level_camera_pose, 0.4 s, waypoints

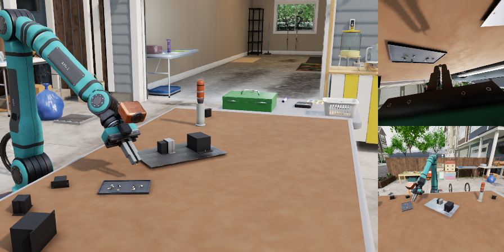R -170 408 1184, 51 66 -54, 73 0 69, 6. Camera 475, 0 25 97, 100 0 0
R458602546551566446573500569006

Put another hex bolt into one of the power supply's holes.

R451601558558578475540500592001
